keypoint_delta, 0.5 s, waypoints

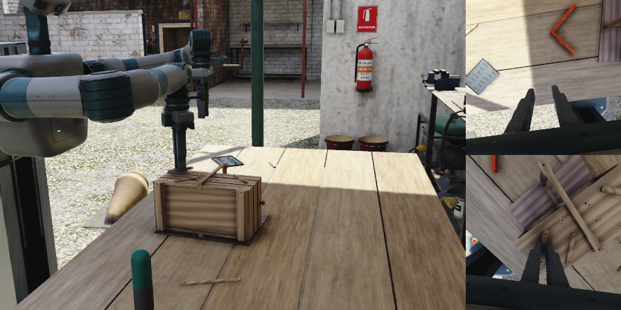R -158 391 1311, 0 100 -1, 44 -1 -90, 11. L -112 307 1689, 0 100 1, -23 0 -97, 36. Base. Camera 1329, 0 26 96, 100 2 0

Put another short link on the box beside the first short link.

R499512498503499500499500508 L500500500500500500500500500 B500500500
